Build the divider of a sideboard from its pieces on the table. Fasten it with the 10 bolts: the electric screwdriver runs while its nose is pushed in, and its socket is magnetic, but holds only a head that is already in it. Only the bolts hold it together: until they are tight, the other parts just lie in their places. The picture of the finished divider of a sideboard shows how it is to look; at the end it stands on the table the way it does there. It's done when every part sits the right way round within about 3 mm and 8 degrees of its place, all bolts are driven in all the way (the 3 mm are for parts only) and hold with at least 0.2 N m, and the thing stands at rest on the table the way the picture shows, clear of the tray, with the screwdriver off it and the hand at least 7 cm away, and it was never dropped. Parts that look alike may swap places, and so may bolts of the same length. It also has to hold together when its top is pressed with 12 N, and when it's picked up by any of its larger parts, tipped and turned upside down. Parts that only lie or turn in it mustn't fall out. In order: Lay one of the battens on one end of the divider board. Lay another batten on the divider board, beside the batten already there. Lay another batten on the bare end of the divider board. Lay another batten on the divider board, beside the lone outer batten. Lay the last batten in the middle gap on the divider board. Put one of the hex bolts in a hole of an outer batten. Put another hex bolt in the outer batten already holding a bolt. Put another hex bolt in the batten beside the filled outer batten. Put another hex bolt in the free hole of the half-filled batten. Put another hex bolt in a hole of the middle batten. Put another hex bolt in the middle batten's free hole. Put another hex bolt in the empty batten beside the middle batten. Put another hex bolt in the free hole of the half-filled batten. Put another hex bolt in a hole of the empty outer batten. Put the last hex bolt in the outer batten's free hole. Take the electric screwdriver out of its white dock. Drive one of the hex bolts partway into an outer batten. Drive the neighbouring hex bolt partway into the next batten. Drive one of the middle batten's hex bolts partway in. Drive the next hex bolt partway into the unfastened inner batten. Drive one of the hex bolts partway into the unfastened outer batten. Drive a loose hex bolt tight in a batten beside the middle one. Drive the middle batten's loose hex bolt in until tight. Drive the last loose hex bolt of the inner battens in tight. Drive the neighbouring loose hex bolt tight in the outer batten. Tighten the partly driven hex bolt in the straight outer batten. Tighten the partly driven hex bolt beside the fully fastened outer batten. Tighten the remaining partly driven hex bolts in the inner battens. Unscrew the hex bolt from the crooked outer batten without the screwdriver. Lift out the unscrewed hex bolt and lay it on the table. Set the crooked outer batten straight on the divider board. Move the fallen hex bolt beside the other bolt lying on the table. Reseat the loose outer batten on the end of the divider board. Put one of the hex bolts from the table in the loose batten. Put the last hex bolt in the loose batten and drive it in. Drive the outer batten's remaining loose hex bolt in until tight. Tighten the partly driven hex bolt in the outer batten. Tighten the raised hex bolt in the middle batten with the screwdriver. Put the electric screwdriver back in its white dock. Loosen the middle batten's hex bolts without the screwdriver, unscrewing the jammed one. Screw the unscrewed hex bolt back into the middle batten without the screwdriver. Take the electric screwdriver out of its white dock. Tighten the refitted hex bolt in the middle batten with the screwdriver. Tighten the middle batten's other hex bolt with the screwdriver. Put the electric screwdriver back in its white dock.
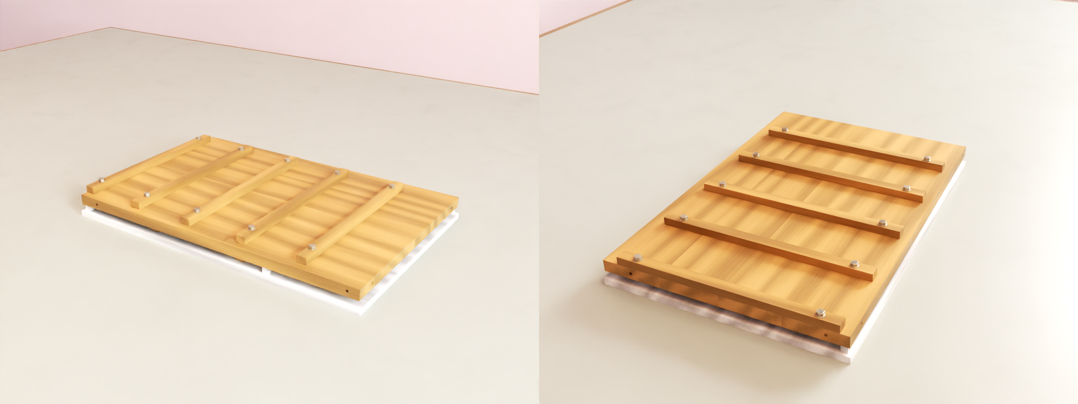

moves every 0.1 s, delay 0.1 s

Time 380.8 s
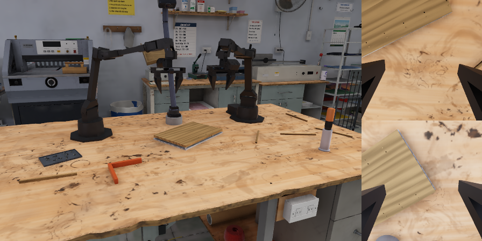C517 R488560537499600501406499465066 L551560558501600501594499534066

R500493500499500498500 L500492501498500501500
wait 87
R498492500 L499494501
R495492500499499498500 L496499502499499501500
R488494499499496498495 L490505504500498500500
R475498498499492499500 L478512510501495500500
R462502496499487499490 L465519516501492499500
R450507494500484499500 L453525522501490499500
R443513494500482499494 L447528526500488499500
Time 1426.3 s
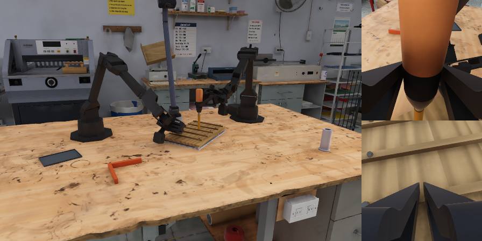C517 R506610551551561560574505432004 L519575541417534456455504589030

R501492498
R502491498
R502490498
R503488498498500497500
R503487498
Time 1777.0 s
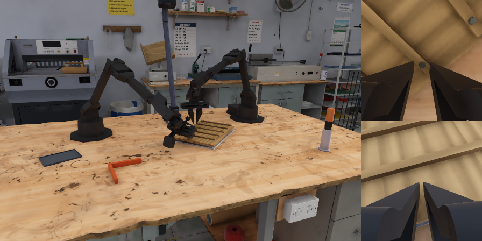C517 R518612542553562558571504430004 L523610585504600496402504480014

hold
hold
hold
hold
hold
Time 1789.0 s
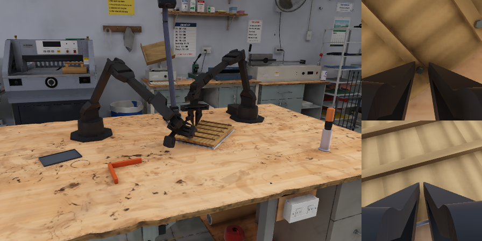C517 R518612542553562558571504430004 L522613585504600496403503475012

L496490498
hold
hold
L496490497
hold
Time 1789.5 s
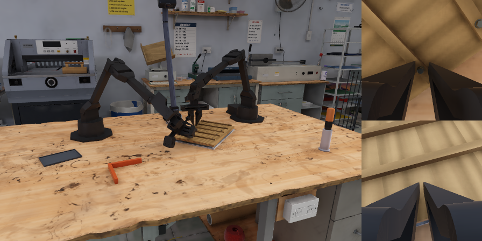C517 R519612542553562558571504430004 L523613585504600496403503475012

hold
hold
L496490497498500503488
hold
hold
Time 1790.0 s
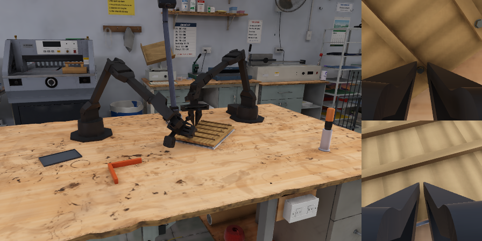C517 R519612542553562558571504430004 L523613585504600496403503475006

hold
hold
L496492498499500502500
L498494499
L499499500500500501500
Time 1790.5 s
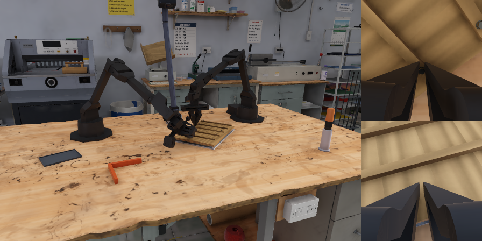C517 R519612542553562558571504430004 L523613585504600496403503475005

L500503501500501500500
L501505502501501499500
L502507503
L502507503
hold
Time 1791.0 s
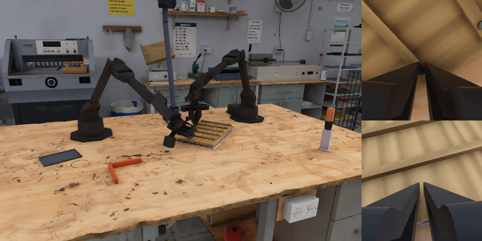C517 R519612542553562558571504430004 L523614585504600496403503474005

hold
hold
hold
hold
hold
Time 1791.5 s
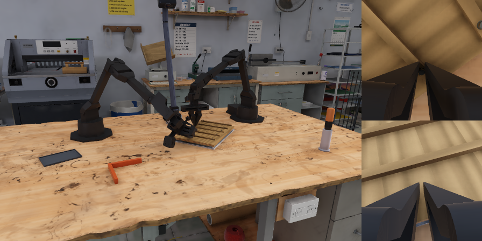C517 R519612542553562558571504430004 L523614585504600496403503474005

hold
hold
hold
hold
L502506503501487499500
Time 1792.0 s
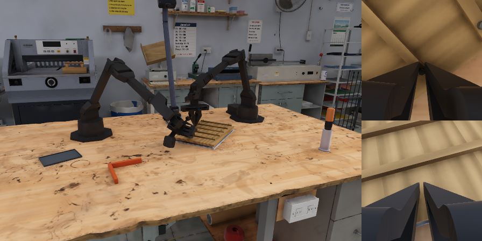C517 R519612542553562558571504430004 L523614585504600496403503474005

L502506503500466500500
L502506503499446500500
L502506503498436501500
L502506503498434501500
L502506503498434501500
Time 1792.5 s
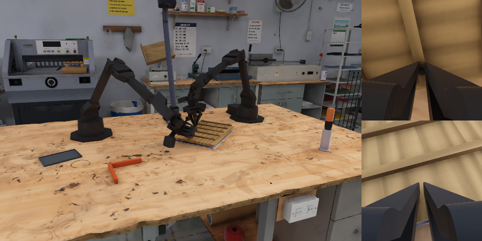C517 R519612542553562558571504430004 L523614585504600496435500424004

L501506502498434501500
L501506502498434501500
L501506502498434501500
L501506502498434500500
L501506502498434500500
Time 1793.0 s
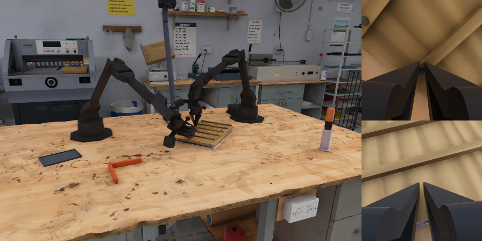C517 R519612542553562558571504430004 L523614586504600497527495404004

L501506502498434500500
L501506502497435500500
L502506502497435501500
L502506502498435501500
L502506501498434501500
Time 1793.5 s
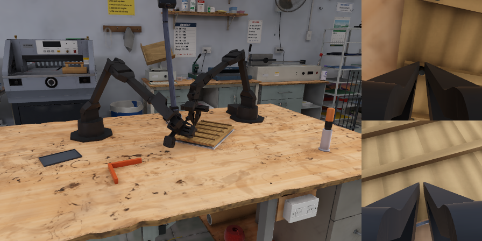C517 R519612542553562558571504430004 L523614586505600497595494469004

L502506501498434501500
L502506501498434500500
L502506501498434500500
L502506501498434500500
L503506501498434500500
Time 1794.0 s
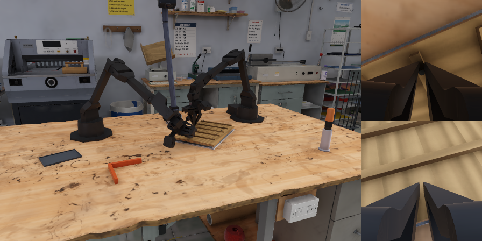C517 R519612542553562558571504430004 L522614586505600497579498562004

L503506501498434501500
L503506502498434501500
L503506502498434501500
L503506502499448500500
L503506502500469499500
